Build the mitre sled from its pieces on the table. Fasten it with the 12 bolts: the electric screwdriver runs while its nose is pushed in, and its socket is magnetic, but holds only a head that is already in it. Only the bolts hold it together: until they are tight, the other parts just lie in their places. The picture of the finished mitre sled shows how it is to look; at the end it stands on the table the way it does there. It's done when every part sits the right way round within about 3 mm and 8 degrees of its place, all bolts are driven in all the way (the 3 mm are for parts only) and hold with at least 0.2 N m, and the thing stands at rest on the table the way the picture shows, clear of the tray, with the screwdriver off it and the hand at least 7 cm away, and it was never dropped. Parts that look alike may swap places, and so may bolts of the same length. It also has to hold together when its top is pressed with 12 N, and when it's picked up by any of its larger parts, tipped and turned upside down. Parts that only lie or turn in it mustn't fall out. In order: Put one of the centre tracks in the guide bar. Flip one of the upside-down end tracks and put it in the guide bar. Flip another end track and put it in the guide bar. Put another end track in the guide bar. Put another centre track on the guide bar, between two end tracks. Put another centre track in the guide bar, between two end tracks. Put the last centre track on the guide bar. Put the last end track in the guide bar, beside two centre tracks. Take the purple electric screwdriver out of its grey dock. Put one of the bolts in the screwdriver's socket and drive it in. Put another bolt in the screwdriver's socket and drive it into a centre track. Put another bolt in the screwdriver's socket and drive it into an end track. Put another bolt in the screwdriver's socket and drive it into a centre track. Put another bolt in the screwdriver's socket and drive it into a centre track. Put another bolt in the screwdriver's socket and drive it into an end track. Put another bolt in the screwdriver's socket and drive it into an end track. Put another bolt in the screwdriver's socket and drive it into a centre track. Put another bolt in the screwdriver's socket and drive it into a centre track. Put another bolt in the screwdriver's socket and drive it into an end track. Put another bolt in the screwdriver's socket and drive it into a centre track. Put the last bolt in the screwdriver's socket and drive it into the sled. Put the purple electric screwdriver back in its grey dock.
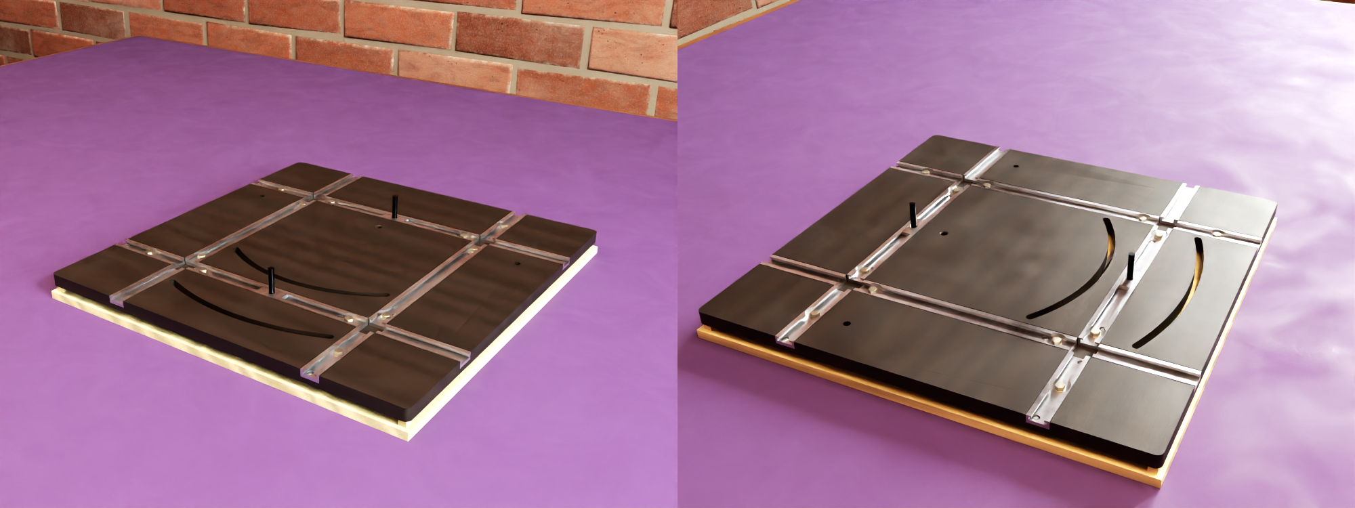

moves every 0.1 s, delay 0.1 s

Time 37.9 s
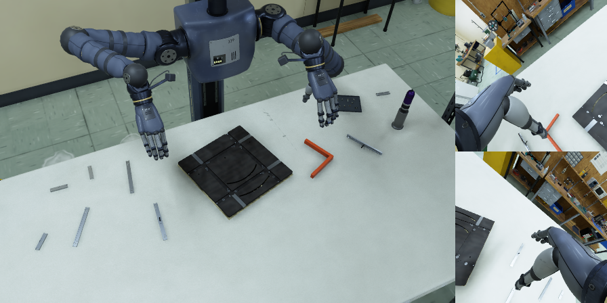C550 R444769486500600500540500408096t515488623i521606624m504606625r487607622l472604602e372727560 L568755506500600500460500592096t515512623i521394624m504394625r487393622l472396602e592763573

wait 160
R500497500 L500497500
R500491500e500492500 L500491500
R500485500e500484500 L500485500
R500479501e500478500 L500479501e501479501
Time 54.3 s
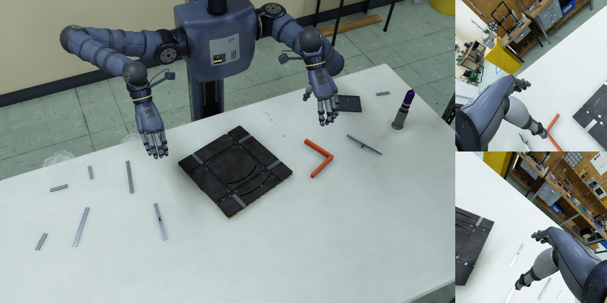C550 R444766485500600500540500408096t515488623i521606624m504606625r487607622l472604602e372724560 L568751506500600500460500592096t515512623i521394624m504394625r487393622l472396602e592759573

R500475501e500475500 L500476501e501475501
R500471500e500471499 L500471501e500471500
R500468500e499467499 L500468500e500468500
R500466500e498464499 L500466500e500466500
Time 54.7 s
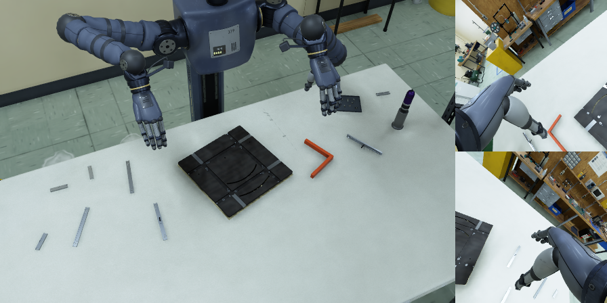C550 R444753486500600500540500408096t515488623i521606624m504606625r487607622l472604602e373712560 L568739506500600500460500592096t515512623i521394624m504394625r487393622l472396602e592747573

R500465501e497463497 L501465500e500465500
R500466501e495463496 L500466500e500466500
R500468500e494463495 L500468500e500468500
R500471500e492465493 L500471500e500472500
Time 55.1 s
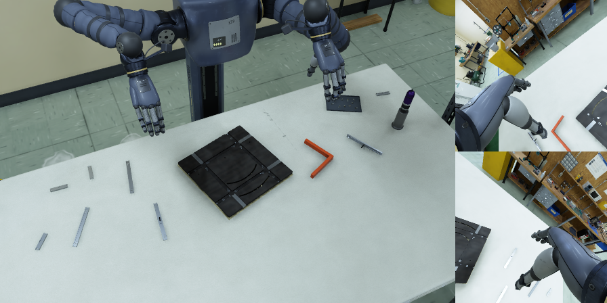C550 R444738486500600500540500408096t515488623i521606624m504606625r487607622l472604602e375698562 L568724506500600500460500592096t515512623i521394624m504394625r487393622l472396602e592732574

R500475500e491469492 L500475500
R500481500e490473492 L500481500
R500487500e490479492 L500487501
R500494501e491486493 L500493501
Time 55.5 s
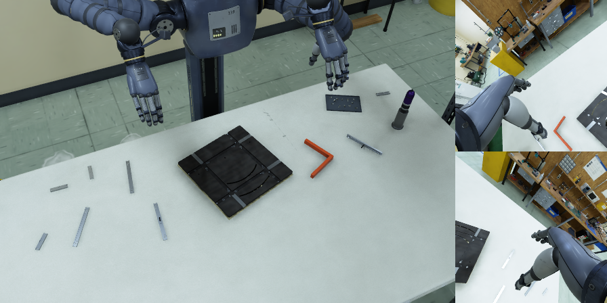C550 R444730486500600500540500408096t515488623i521606624m504606625r487607622l472604602e374689561 L568715506500600500460500592096t515512623i521394624m504394625r487393622l472396602e592723574

Re492492494 L500498500e499500499
R500500500
hold
hold
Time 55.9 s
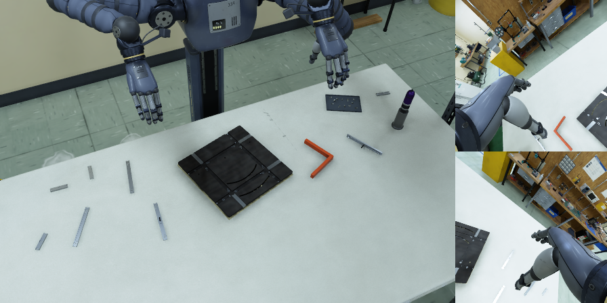C550 R444730486500600500540500408096t515488623i521606624m504606625r487607622l472604602e373687560 L568715506500600500460500592096t515512623i521394624m504394625r487393622l472396602e592723573

hold
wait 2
L500500500
hold
hold
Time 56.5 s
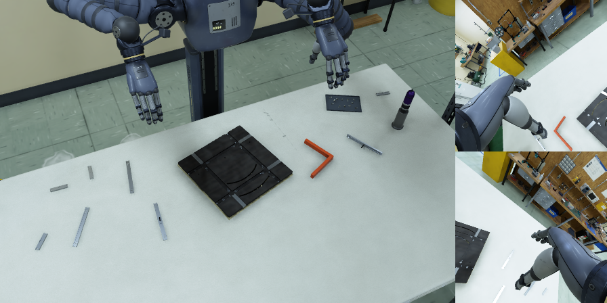C550 R444729486500600500540500408096t515488623i521606624m504606625r487607622l472604602e373687560 L568715506500600500460500592096t515512623i521394624m504394625r487393622l472396602e592723573

Rm500499500
Ri498500500m500485500r500492501l500499501
Ri496500500m500453485r500462496l502480507
Ri495500500m501445465r502437471l505448498
Rm502457453r502446450l507437471
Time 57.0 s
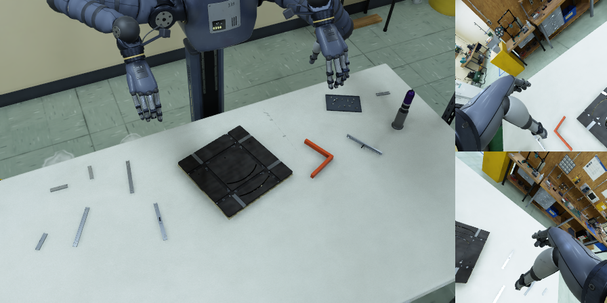C550 R444729486500600500540500408081t515488623i517606624m504562611r487567616l474581609e373687560 L568715506500600500460500592096t515512623i521394624m504394625r487393622l472396602e592723573

Ri498500500m502482464r502472451l505458452
Rr501495472
Rm501499494l500500482
Rr500501497
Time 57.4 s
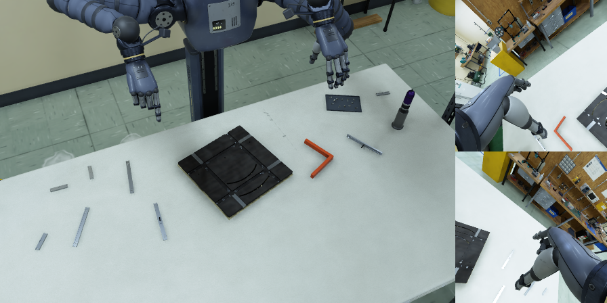C550 R444729486500600500540500408072t515488623i516605624m506544575r490540568l478539562e373687560 L568715506500600500460500592096t515512623i521394624m504394625r487393622l472396602e592723573

Rr500500498l501500498
Rr500500499
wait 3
R500502501t500505501i500496501
R498508502500498500500t500512501i500489501
R495517503501495500500i500488501
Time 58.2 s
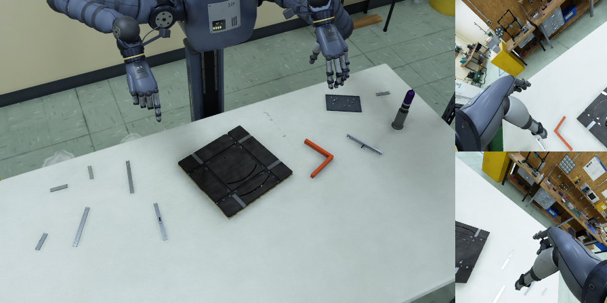C550 R444730486500600500540500409068t515491624i516603625m506544574r490540566l479539560e372689560 L568715506500600500460500592096t515512623i521394624m504394625r487393622l472396602e592723573

R492530505501493499500t500511499i499486495
R491539507502491499500t500511494i499487488
R492536506502491500500t500513486i500487483
R493529505501492500500t500511484i501490487e492540499
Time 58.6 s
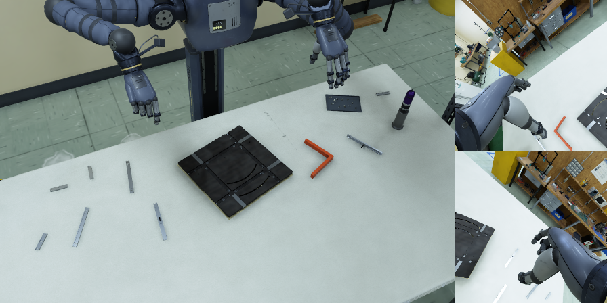C550 R441743488501600502551502414042t515507621i515583617m506544574r490540566l479539560e366706560 L568715506500600500460500592096t515512623i521394624m504394625r487393622l472396602e592723573

R495526505501492500500t501509488i502490494e494519505
R495529506502492500500t501512494i501490499e497494510
R491538507502490500500t501510498i500495500
R489545508503487499500t501504499i501495500
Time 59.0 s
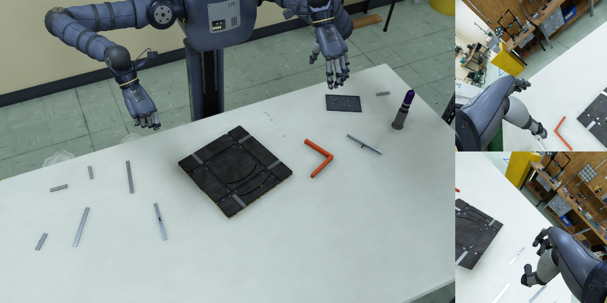C550 R438756491500600505561504421022t516521607i517570608m506544574r490540566l479539560e364708563 L568715506500600500460500592096t515512623i521394624m504394625r487393622l472396602e592723573

R487549509504485498500
R486550509504485498500t500499500
R487548508504484499500t500501500
R490547509504483499500t500503500
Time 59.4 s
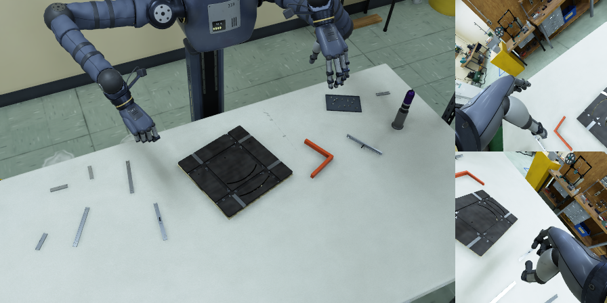C550 R433778494501599510577506436018t517523606i518567608m507544574r490540566l479539560e364711563 L568715506500600500460500592096t515512623i521394624m504394625r487393622l472396602e592723573

R490547509504483499500t500502500i500499500
R489545509505482499500t500503499i500496498m500500499r500500499l500500499
R489542509505482498500t500506498i501493497m500500497r500500497l500500497
R489539508505482498500t500500501i500501500m499500500r500500499l500500499
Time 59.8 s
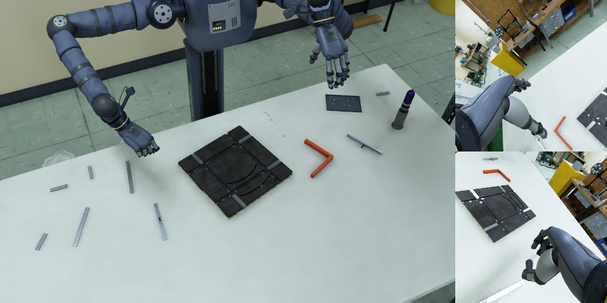C550 R428797499500598518591508459013t517526606i518565607m507544574r490540566l479539560e365722559 L568715506500600500460500592096t515512623i521394624m504394625r487393622l472396602e592723573

R489536506504482498500t500500501m500500501r500500501l500500501
R489532505504483498500
R488529503504483498500
R487527501504482498500
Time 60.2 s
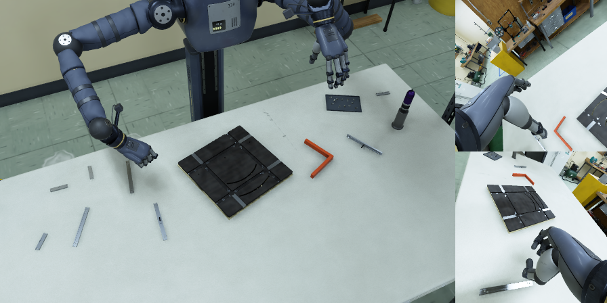C550 R423813502498597524599506485013t517527607i518566607m506544574r490540566l478539560e368735554 L568715506500600500460500592096t515512623i521394624m504394625r487393622l472396602e592723573

R484524499504482498500
R481522496504482498500
R480521493503483498500
R481521493503485498500
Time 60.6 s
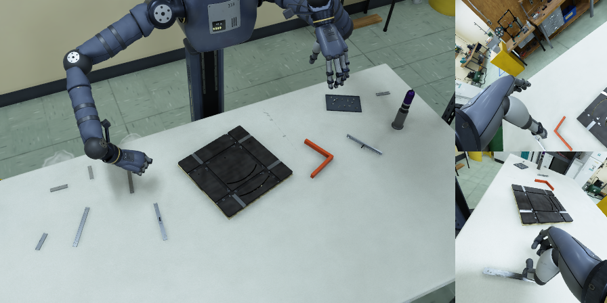C550 R415823501495596529599502512013t517527607i518567607m507544574r490540566l478539560e376749549 L568715506500600500460500592096t515512623i521394624m504394625r487393622l472396602e592723573

R486521494502490499500
R492519496501494500500
R496514498
R499508499
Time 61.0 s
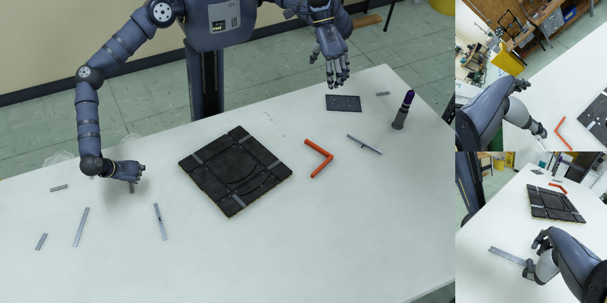C550 R410832498493595530597499525013t517527607i518567607m507544574r490540566l478539560e383756544 L568715506500600500460500592096t515512623i521394624m504394625r487393622l472396602e592723573

hold
hold
hold
hold
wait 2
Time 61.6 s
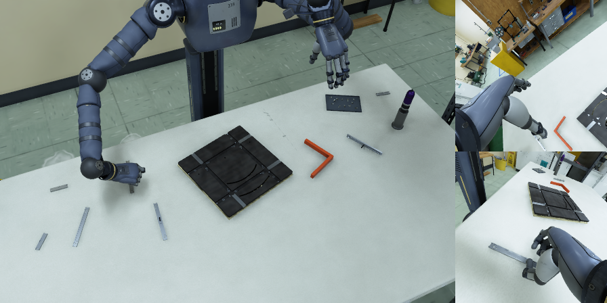C550 R410833498492595530597500525013t517527607i518567607m507544574r490540566l478539560e383756544 L568715506500600500460500592096t515512623i521394624m504394625r487393622l472396602e592723573

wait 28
R500500501
R499502503500499499500
R497503506500499498500
R496506511501500497500
R494509515501500496500
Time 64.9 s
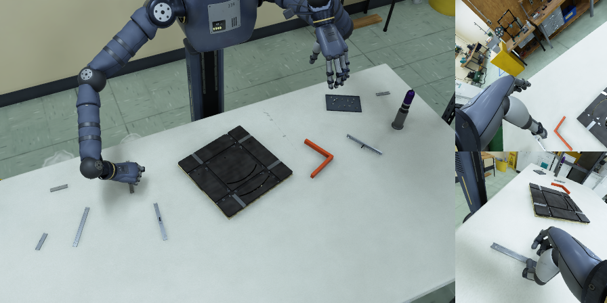C550 R409834501494595531597497526013t517527607i518567607m507544574r490540566l478539560e382757546 L568715506500600500460500592096t515512623i521394624m504394625r487393622l472396602e592723573

R495512515501500496500
R496513511
R498512506500500499500
R500510502
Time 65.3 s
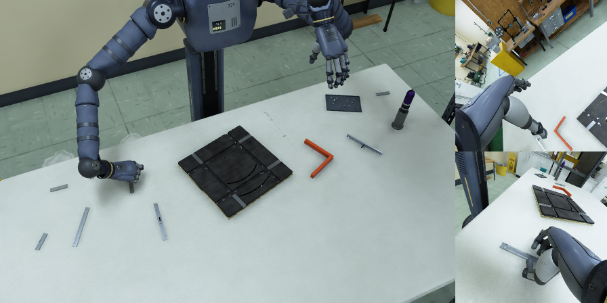C550 R407840506498595531596493526013t517527607i518567607m507544574r490540566l478539560e381759548 L568715506500600500460500592096t515512623i521394624m504394625r487393622l472396602e592723573

R500508500
R499505500
hold
hold
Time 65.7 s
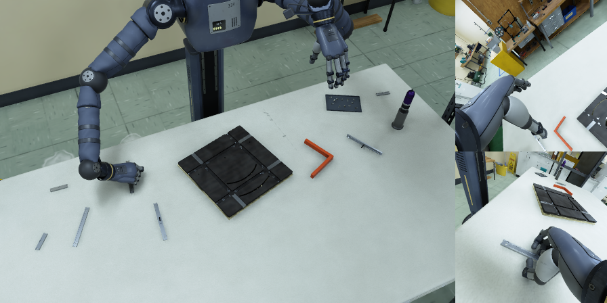C550 R407842506498595531596493526012t517528606i518567607m507544574r490540566l478539560e383760548 L568715506500600500460500592096t515512623i521394624m504394625r487393622l472396602e592723573

Rt500503500i500496500
Rt500501500i500498500l500500499
Rt500504499i500496498m500500497r500500498l501500498
Rt501506499i501495498r500500497l501500497
Rm500500497r500500497
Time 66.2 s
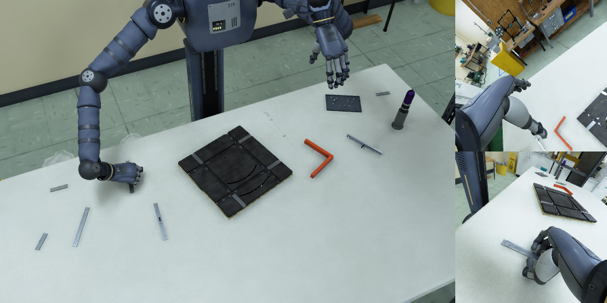C550 R407842506498595531596494526009t518530605i518563607m507544573r490540565l479539559e383760548 L568715506500600500460500592096t515512623i521394624m504394625r487393622l472396602e592723573

Rt500505499m500500497r500500497l501500497
Rt500502500i500499500m500500497r500500497
Rt500503499i500498499m500500497l501501498
Ri500497499m500500497r500500497l500500498
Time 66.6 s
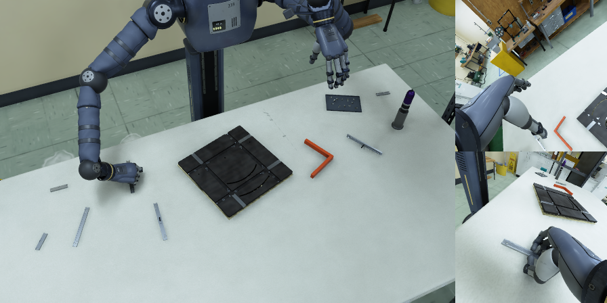C550 R407842506498595531596493526003t518535605i518560606m507544568r490540561l479539555e383760548 L568715506500600500460500592096t515512623i521394624m504394625r487393622l472396602e592723573

Rt500504499i501496499m500500497l500500498
Rm500500497r500501497l500500498
Rt500505499i501495499m500500497l500501498
Rt500505498r500501498
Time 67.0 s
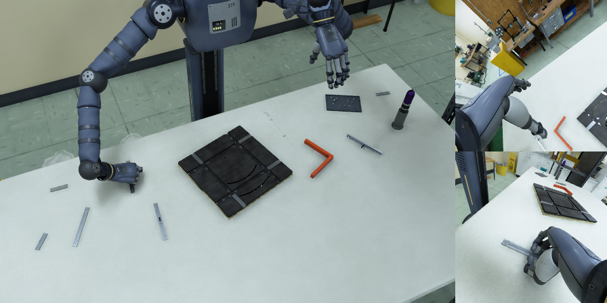C550 R407842506498595531596493526002t518535605i519560607m507544565r490541558l479540553e383760548 L568715506500600500460500592096t515512623i521394624m504394625r487393622l472396602e592723573

Rm500501498r500501499l500501499
Rr500501499l500501499
hold
Rr499501499l500501499
R500498500r499501499
R501494501
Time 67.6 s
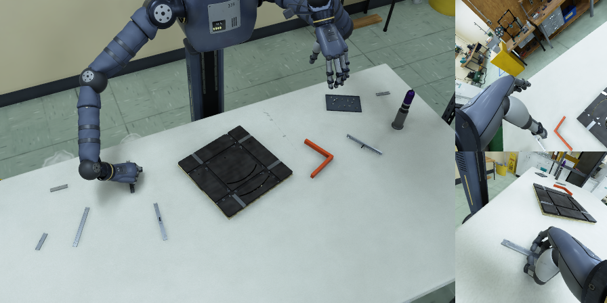C550 R407842506498595531596493526003t518535606i519559607m507545563r490542556l478542551e382760548 L568715506500600500460500592096t515512623i521394624m504394625r487393622l472396602e592723573

R504484501t500506498i500495498r500501500
R509473502500499500500
R517464504500498500500r500501500
R525459506500497500500i501494497
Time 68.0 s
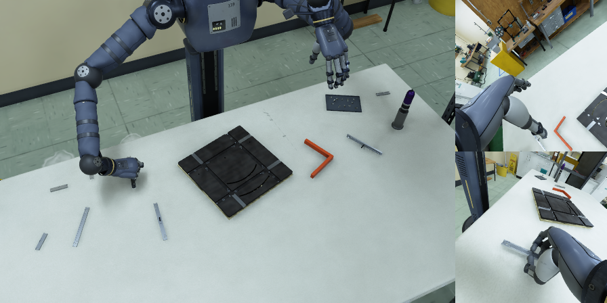C550 R411831507497595531596494528003t518535606i518560607m507545563r490543556l478542551e377754550 L568715506500600500460500592096t515512623i521394624m504394625r487393622l472396602e592723573

R532462506500497500500t501506497
R537469507500496500500
R543482508500495500500
R547492509500495501500e510507491
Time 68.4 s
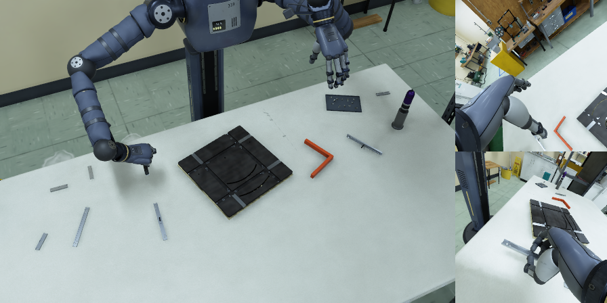C550 R427818510495595530594494534003t518535606i518559607m507545563r490543556l478542551e375749550 L568715506500600500460500592096t515512623i521394624m504394625r487393622l472396602e592723573

R551498510501495501500
R552499509500495500500
R552501509500495500500
R551501507500495500500
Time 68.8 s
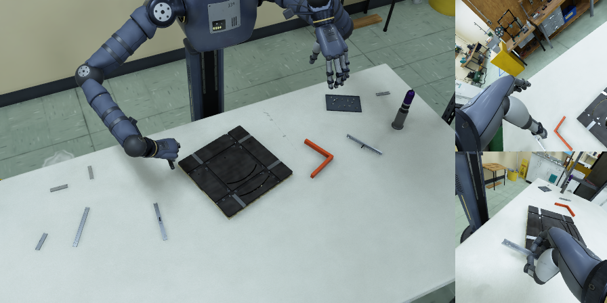C550 R449818514491595530591496541003t518535606i518559607m507545563r490543556l478542551e383756544 L568715506500600500460500592096t515512623i521394624m504394625r487393622l472396602e592723573

R551501508499494500500
R550500508499494501500
R551499509499495501500e533514484
R551499509499495500500
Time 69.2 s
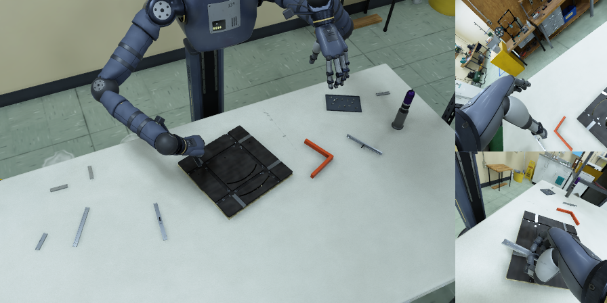C550 R471818518487595528587497549003t518535606i518559607m507545563r490543556l478542551e397764538 L568715506500600500460500592096t515512623i521394624m504394625r487393622l472396602e592723573

R551500509500495500500
R552501509500495501500
R552500509499495501500
R551500510499494500500
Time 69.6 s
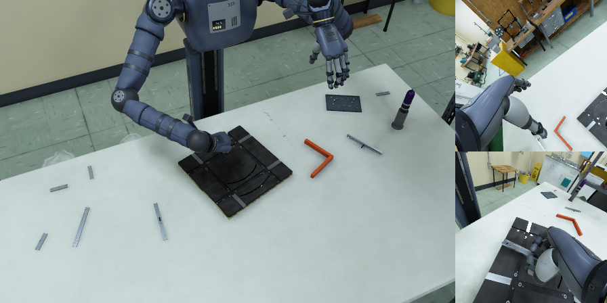C550 R493818522484595527583498555003t518535606i518559607m507545563r490543556l478542551e415770532 L568715506500600500460500592096t515512623i521394624m504394625r487393622l472396602e592723574

R551502509499494500500
R551505507499495500500
R545515506499496500500
R536524506499496500500e539504500
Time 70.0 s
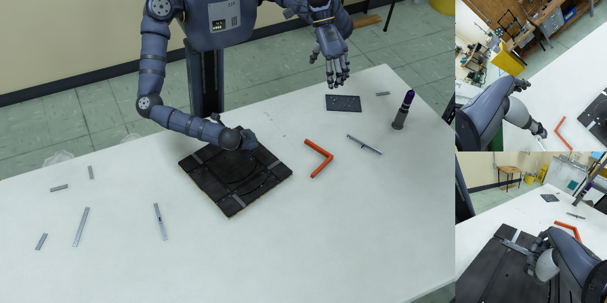C550 R515821525481595525579499562003t518535606i518559607m507545563r490543556l478542551e437773530 L568715506500600500460500592096t515512623i521394624m504394625r487393622l472396602e592723573

R523529505
R512527503
R504520502
R501511501
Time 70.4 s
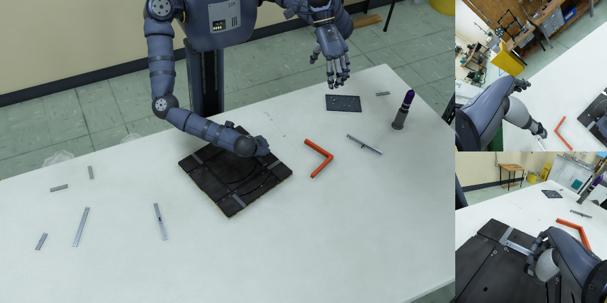C550 R522832527481595524577500564003t518535606i518559607m507545563r490543556l478542551e445775532 L568715506500600500460500592096t515512623i521394624m504394625r487393622l472396602e592723573

R500505500500499500500
R500501501500499500500
hold
Rt500506497
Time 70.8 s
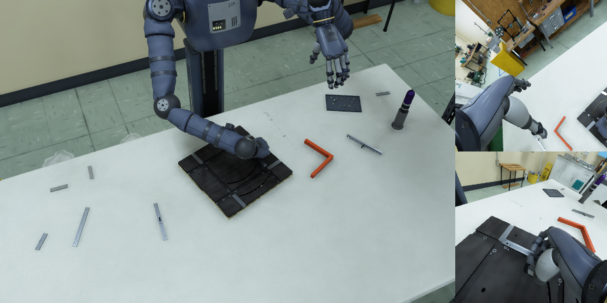C550 R522834527480595524577500564003t518535606i518559607m507545563r490543556l478542551e446775532 L568715506500600500460500592096t515512623i521394624m504394625r487393622l472396602e592723573

hold
R500500500
hold
hold
hold
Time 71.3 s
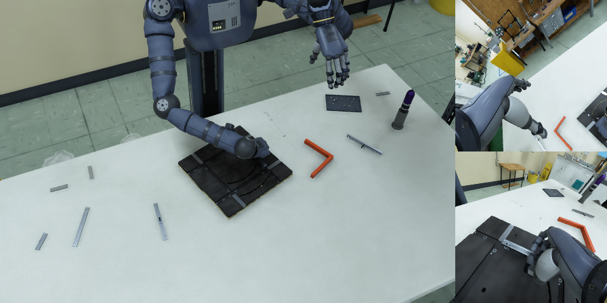C550 R522834527480595524577500564003t518535606i518559607m507545563r490543556l478542551e446775532 L568715506500600500460500592096t515512623i521394624m504394625r487393622l472396602e592723573

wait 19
R499501500499500502500
R499503499499499503500
R498505499499499504500
R498506499498499504500
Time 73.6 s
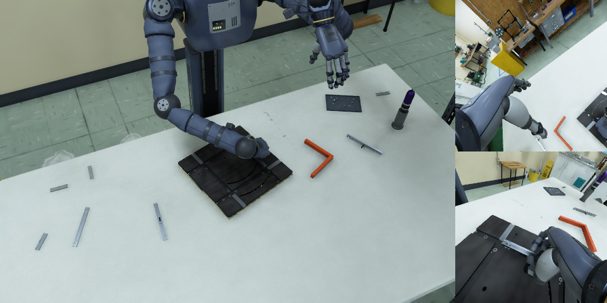C550 R521835526477595523576503565003t518535606i518559607m507545563r490543556l478542551e447775532 L568715506500600500460500592096t515512623i521394624m504394625r487393622l472396602e592723573

R499505500499499503500
R500504500500499502500
R501502501
R502501501
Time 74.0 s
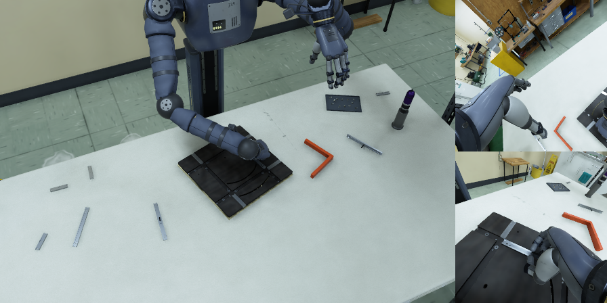C550 R521837526473594522575506566003t518535606i518559607m507545563r490543556l478542551e449775532 L568715506500600500460500592096t515512623i521394624m504394625r487393622l472396602e592723573

R502501502
R502501502
R502501502500500499500
R502501501501500499500
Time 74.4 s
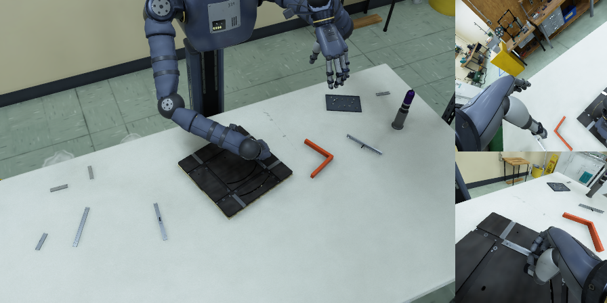C550 R521837527473594521575506566003t518534607i518559607m507545563r490543556l478542551e450775532 L568715506500600500460500592096t515512623i521394624m504394625r487393622l472396602e592723573

R502501502501500499500
R502501502502500498500
R501501502503500496500i501496498
R501501501503500496500
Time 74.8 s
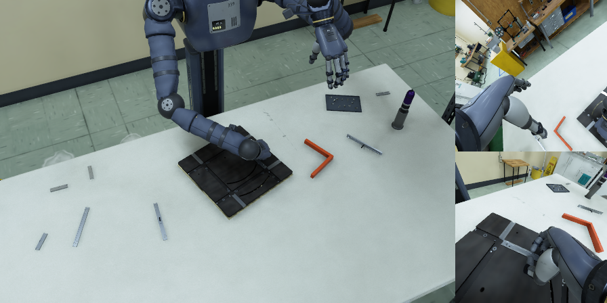C550 R522837527476594523575503566003t518533607i519558607m507545563r490543556l478542551e449775533 L568715506500600500460500592096t515512623i521394624m504394625r487393622l472396602e592723573

R501502501502500497500
R500502501502500499500t500504498i500498499
R500502500t499500500i500499500
R500502500t500498500i500501500
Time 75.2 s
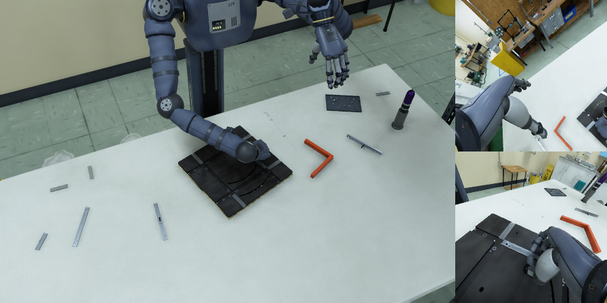C550 R522837527479594526575498566003t518534606i519558607m507545563r490543556l478542551e449776533 L568715506500600500460500592096t515512623i521394624m504394625r487393622l472396602e592723573

Rt500496502i500503500
Rt499496501i499504500
hold
Rt499496501
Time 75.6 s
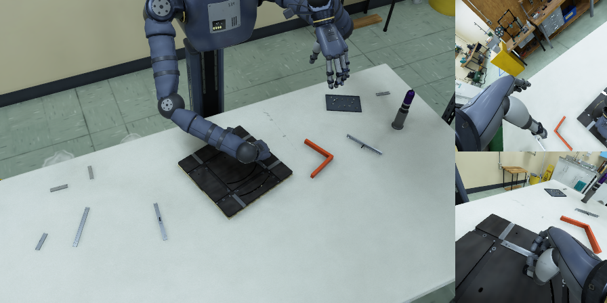C550 R522837527479594526575498566007t519532606i518561607m507545563r490543556l478542551e450776533 L568715506500600500460500592096t515512623i521394624m504394625r487393622l472396602e592723573

Ri500501500m500500501
Rt499498501m500500502r500499502l500499501
hold
hold
R498502500499500501500
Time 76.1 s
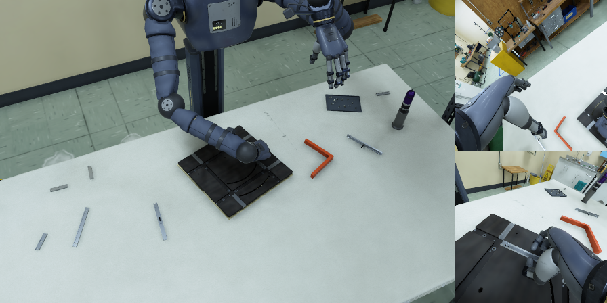C550 R522837527479594526575498566009t518530606i518563607m507545565r490542558l478541551e450776533 L568715506500600500460500592096t515512623i521394624m504394625r487393622l472396602e592723573

hold
R499503500
Rt500498501
hold
hold
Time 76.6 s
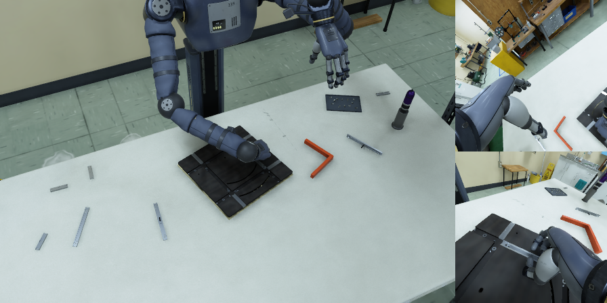C550 R522837527478594525575500566009t518530606i518563607m507545565r490542558l478541552e450776533 L568715506500600500460500592096t515512623i521394624m504394625r487393622l472396602e592723573

Rt500497502i500501500
Rt499497502
R498502500
R498500500
R498497500
R498490499499500500500
R498484498498500500500t499494500i499506500m500499503r500499502l500499503
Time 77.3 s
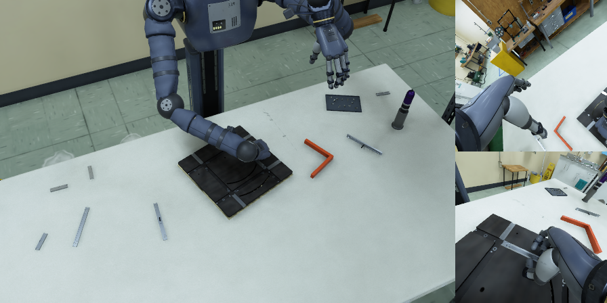C550 R521835527478594525575500566012t517527608i518563607m507545565r490542558l478541552e448775532 L568715506500600500460500592096t515512623i521394624m504394625r487393622l472396602e592723573

R496482497495500499500t497488500i498514501m500499505r500499505l501499505
R493484496491499498500t497485508i497522513m500499507r500499505
R490489493486499498500t499483515i498520518m500500506r500499505l501499505
R487493491483499498500t502485515r500499504
